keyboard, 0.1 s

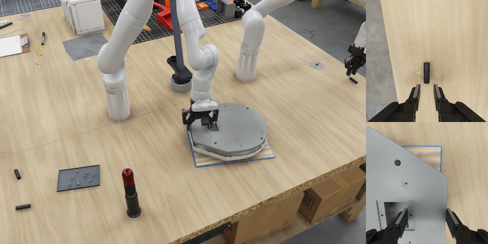R 63 903 966, -1 100 -1, -99 -1 -16, 68. L 828 933 1397, 0 100 0, -93 0 -37, 26. Camera 1741, 0 67 74, 100 0 0

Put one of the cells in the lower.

R> w1 x13
